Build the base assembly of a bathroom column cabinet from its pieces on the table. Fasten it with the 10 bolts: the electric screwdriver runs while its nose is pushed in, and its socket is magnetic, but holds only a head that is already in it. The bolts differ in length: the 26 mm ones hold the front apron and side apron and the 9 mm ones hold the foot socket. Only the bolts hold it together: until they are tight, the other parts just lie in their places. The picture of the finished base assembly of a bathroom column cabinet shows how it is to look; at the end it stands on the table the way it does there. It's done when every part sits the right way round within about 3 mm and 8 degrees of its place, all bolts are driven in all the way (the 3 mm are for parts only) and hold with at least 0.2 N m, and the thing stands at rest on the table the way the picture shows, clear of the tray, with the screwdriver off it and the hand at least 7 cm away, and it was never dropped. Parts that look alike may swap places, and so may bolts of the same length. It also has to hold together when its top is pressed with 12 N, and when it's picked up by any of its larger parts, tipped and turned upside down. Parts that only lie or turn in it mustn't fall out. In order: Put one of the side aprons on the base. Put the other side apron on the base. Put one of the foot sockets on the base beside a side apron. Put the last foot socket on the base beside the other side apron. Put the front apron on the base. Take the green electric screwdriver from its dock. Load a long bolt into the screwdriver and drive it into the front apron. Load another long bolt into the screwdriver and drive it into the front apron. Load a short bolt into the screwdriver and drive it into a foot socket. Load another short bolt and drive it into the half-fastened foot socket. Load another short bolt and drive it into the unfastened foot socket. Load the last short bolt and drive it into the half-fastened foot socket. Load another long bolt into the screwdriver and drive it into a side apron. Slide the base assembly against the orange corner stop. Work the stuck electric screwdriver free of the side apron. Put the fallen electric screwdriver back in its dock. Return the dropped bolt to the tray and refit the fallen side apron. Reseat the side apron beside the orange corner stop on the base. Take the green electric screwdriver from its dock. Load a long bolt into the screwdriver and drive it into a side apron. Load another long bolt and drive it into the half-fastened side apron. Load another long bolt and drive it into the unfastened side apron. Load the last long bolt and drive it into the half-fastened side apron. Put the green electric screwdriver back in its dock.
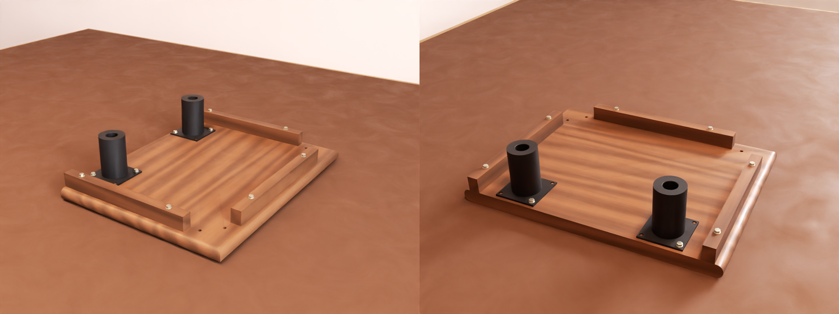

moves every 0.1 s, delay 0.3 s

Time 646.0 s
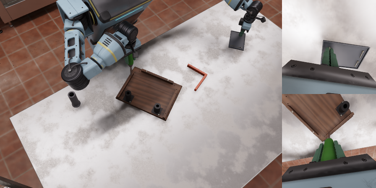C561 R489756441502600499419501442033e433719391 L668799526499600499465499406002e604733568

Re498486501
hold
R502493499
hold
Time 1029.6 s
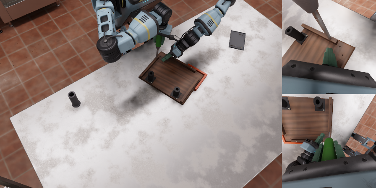C561 R527756472499600503407498536033e468713423 L536794470431570482519542589000e625725529

hold
hold
hold
hold
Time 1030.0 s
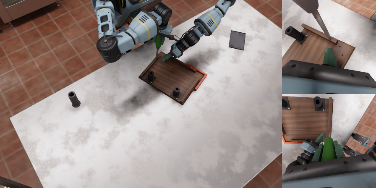C561 R527756472499600503407498536033e468713423 L536794470431570482519542589000e625725529

hold
hold
hold
hold
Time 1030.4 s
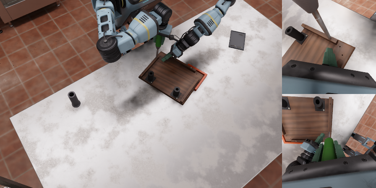C561 R527756472499600503407498536033e468713423 L536794470431570482519542589000e625725529

hold
hold
hold
hold
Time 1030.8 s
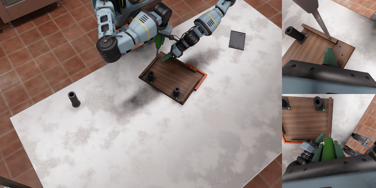C561 R527756472499600503407498536033e468713423 L536794470431570482519542589000e625725529

hold
hold
hold
R505502497
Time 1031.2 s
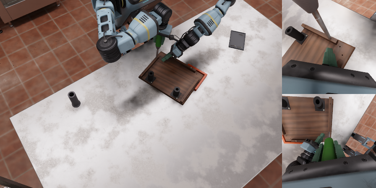C561 R527756472499600503407498536033e468713423 L536794470431570482519542589000e625725529

R505502496504501510500
R506502496504501511500
R506503496
R506503496504500511500
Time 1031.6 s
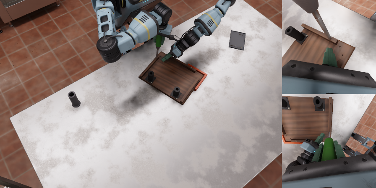C561 R527756472499600503407498536033e468713423 L536794470431571482519542589000e625725529

R506503496504501512500
R506503495504501512500
hold
hold
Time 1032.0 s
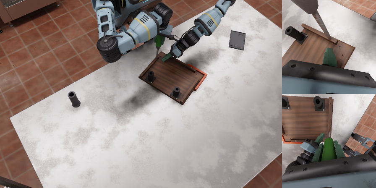C561 R528756472498600503406497535033e468713424 L536794470432571482519542589000e625725529

hold
hold
hold
hold
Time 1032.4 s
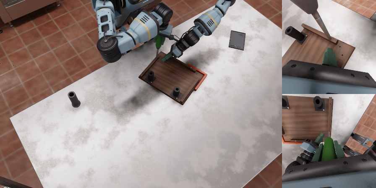C561 R528756472498600504406497535034e468713423 L536794470432571482519542589000e625725529

hold
hold
hold
hold
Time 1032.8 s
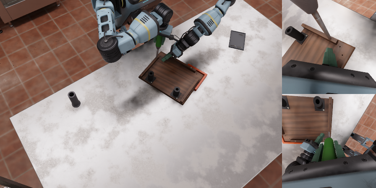C561 R528756472498600504406497535034e468713423 L536794470432571482519542589000e625725529

hold
hold
hold
hold
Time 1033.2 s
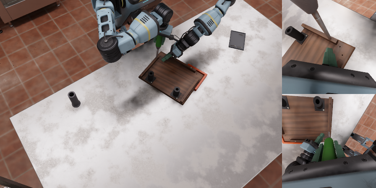C561 R528756472498600504406496535034e468713423 L536794470432571482519542589000e625725529

hold
hold
hold
hold
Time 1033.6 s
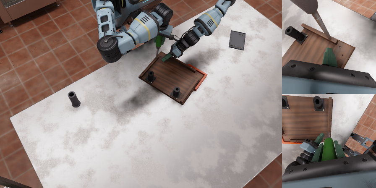C561 R528756472497600504406496535034e469713423 L536794470432571482519542589000e625725529

hold
hold
hold
hold
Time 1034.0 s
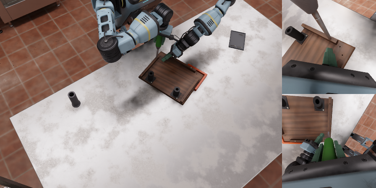C561 R527756472497600504406496535034e468713423 L536794470432571482519542589000e625725529

hold
hold
hold
hold
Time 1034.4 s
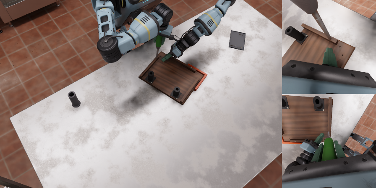C561 R527756472497600504406496535034e468713423 L536794470432571482519542589000e625725529

hold
hold
hold
hold
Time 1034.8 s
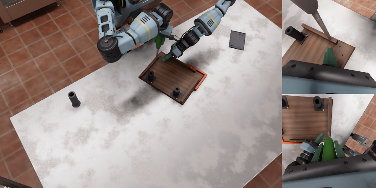C561 R527756472497600504406496535034e469713423 L536794470432571482519542589000e625725529

hold
hold
hold
R507503495
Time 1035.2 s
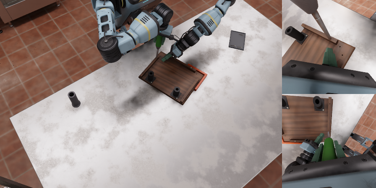C561 R527756472497600504406496535034e469713423 L536794470432571482519542589000e625725529

R508503495503501511500
R508502495504501512500
R508503495
R509503495504502512500
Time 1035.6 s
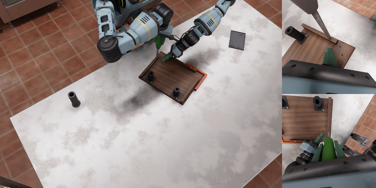C561 R528756472497600504406495535034e469713424 L536794470432571482519542589000e625725529

R508503495
R507503495503501511500
hold
hold
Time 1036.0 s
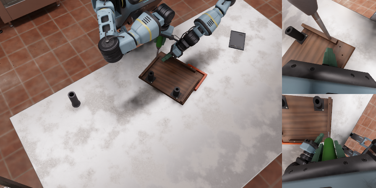C561 R528756471495600505407493535035e470713424 L536794470432571482519542589000e625725529

hold
hold
hold
hold
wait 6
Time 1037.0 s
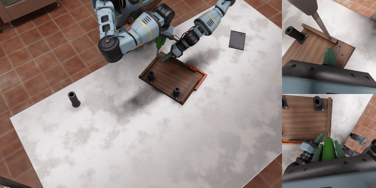C561 R528756471495600505406493535035e470713424 L536794470432571482519542589000e625725529

hold
hold
hold
hold
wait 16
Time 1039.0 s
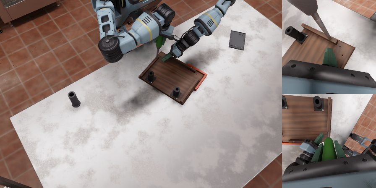C561 R528756471494600505407493535035e470713424 L536794470432571482519542589000e625725529

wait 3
R508503495
hold
R509503494503501511500
hold
R510503494503502511500
hold
R510503494
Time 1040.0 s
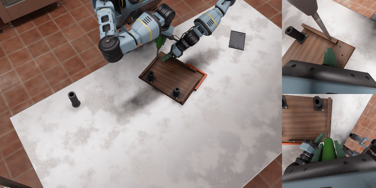C561 R528756471494600506406492534035e470713424 L536794470432571482519542589000e625725529

hold
hold
R510503494
hold
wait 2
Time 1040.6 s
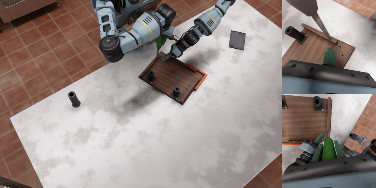C561 R528756471493600506407491535036e471713424 L536794470432571482519542589000e625725529

hold
hold
hold
hold
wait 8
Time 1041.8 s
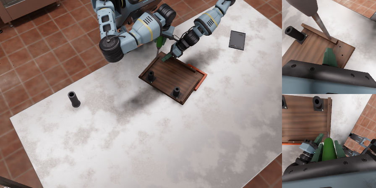C561 R528756471493600506407491535036e471713424 L536794470432571482519542589000e625725529

hold
hold
hold
hold
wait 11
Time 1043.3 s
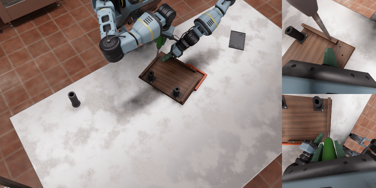C561 R528756472492600506407491535036e471713424 L536794470432571482519542589000e625725529

hold
R511504494504501511500
hold
R512504493504502511500
R512504493504502511500e517496504
R512504493504502511500
R512504493504502512500e517494504
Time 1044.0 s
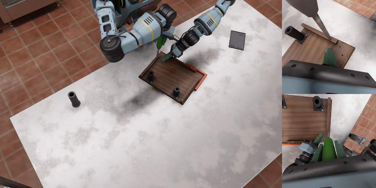C561 R529756472491599506407490534036e472713424 L536794470432571482520542589000e625725529

hold
hold
hold
hold
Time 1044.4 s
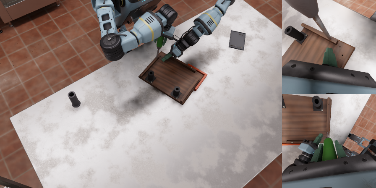C561 R529756472490599506407488534037e472711424 L536794470432571482520542589000e624724529

hold
hold
hold
hold
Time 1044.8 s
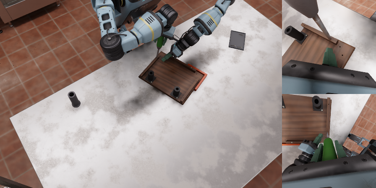C561 R529756472489599507407488534038e472711424 L536794470432571482520542589000e624724529

hold
hold
hold
hold
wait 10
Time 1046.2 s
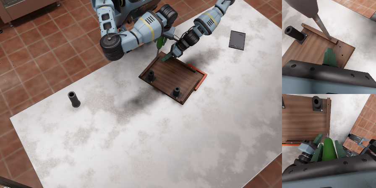C561 R529756472489599507407487534038e472711424 L536794470432571482520542589000e624724529

hold
hold
hold
hold
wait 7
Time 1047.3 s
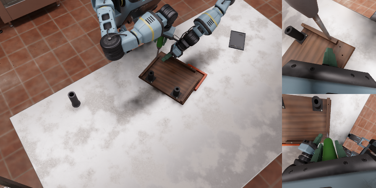C561 R529756472489599507407487534038e472711424 L536794470432571482520542589000e624724529

hold
hold
hold
hold
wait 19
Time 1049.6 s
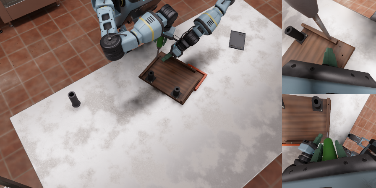C561 R528756472489599507407487534038e472711424 L536794470432571482520542589000e624724529

hold
hold
hold
hold
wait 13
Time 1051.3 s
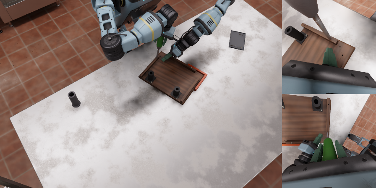C561 R528756472489599507407487534038e472711424 L536794470432571482520542589000e624724529

hold
hold
hold
hold
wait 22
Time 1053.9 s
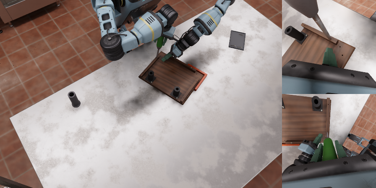C561 R528756472489599507407487534038e472711424 L536794470432571482520542589000e624724529

hold
hold
hold
hold
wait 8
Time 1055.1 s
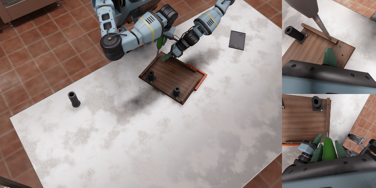C561 R528756472489599507407487534038e472711424 L536794470432571482520542589000e624724529

hold
hold
hold
hold
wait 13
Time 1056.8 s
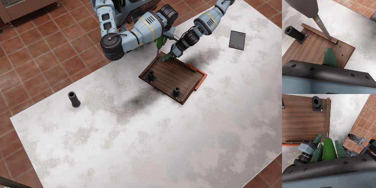C561 R528756472489599507407487534038e472711424 L536794470432571482520542589000e624724529

hold
hold
hold
hold
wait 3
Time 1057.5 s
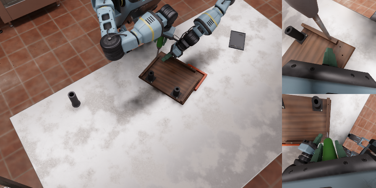C561 R528756472489599507407487534038e472711424 L536794470432571482520542589000e624724529

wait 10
L500521500
hold
hold
hold
hold
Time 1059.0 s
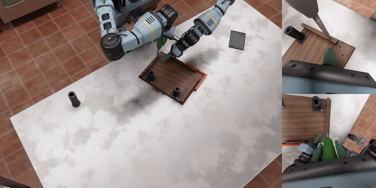C561 R528756472489599507407487534038e472711424 L536794470432571482519542589000e624724529

hold
hold
hold
hold
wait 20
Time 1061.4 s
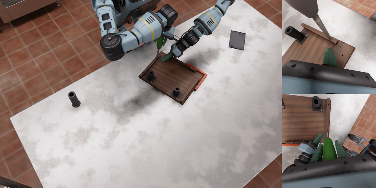C561 R528756472489599507407487534038e472711424 L536794470432571482519542589000e624724529

hold
hold
hold
hold
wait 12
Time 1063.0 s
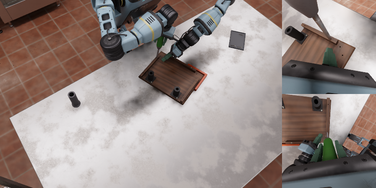C561 R528756472489599507407487534038e472711424 L536794470432571482519542589000e624724529

hold
hold
hold
hold
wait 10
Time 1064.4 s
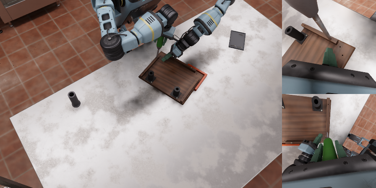C561 R529756472489599507407487534038e472711424 L536794470432571482519542589000e624724529

hold
hold
hold
hold
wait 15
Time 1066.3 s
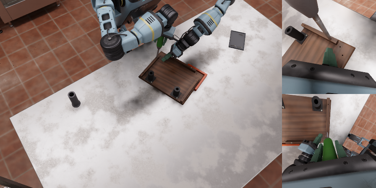C561 R529756472489599507407487534038e472711424 L536794470432571482519542589000e624724529

hold
hold
hold
hold
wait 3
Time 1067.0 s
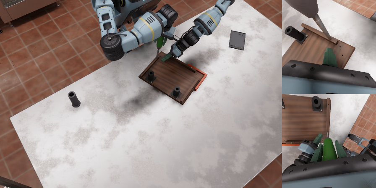C561 R529756472489599507407487534038e472711424 L536794470432571482519542589000e624724529

hold
hold
hold
hold
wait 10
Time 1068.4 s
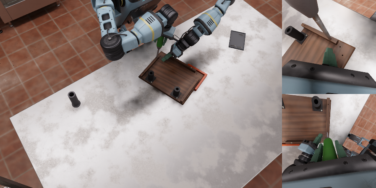C561 R528756472489599507407487534038e472711424 L536794470432571482519542589000e624724529

hold
hold
hold
hold
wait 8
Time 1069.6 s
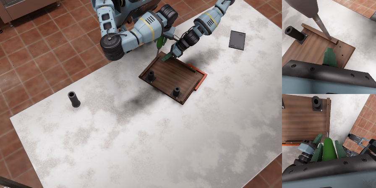C561 R529756472489599507407487534038e472711424 L536794470432571482519542589000e624724529

hold
hold
hold
hold
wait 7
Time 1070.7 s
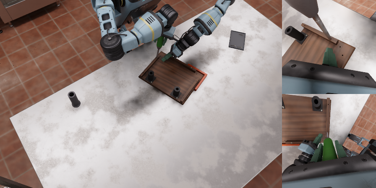C561 R529756472489599507407487534038e472711424 L536794470432571482519542589000e624724529

hold
hold
hold
hold
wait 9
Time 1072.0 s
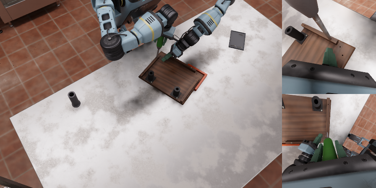C561 R529756472489599507407487534038e472711424 L536794470432571482519542589000e624724529

hold
hold
hold
hold
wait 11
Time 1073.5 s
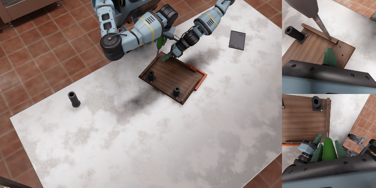C561 R529756472489599507407487534038e472711424 L536794470432571482519542589000e624724529

hold
hold
hold
hold
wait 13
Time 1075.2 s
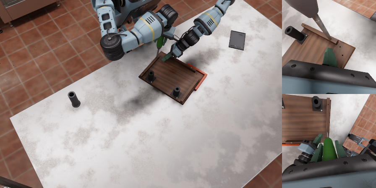C561 R528756472489599507407487534038e472711424 L536794470432571482519542589000e624724529

hold
hold
hold
hold
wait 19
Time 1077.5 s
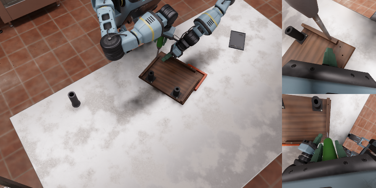C561 R529756472489599507407487534038e472711424 L536794470432571482519542589000e624724529

hold
hold
hold
hold
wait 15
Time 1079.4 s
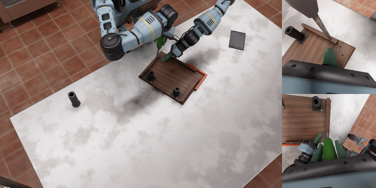C561 R529756472489599507407487534038e472711424 L536794470432571482519542589000e624724529

hold
hold
hold
hold
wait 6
